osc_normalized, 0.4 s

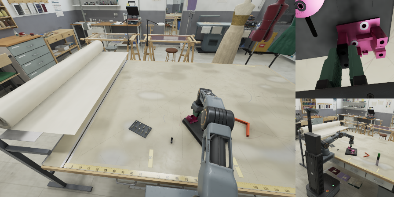R 660 -136 844, 0 1 -100, -44 90 1, 15. Base. Camera 24 174 1502, 76 7 -64, 9 -100 0

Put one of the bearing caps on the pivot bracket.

[0.000, 0.000, 0.000, 0.000, 0.000, 0.000, 0.37, 0.000, 0.000, 0.000]
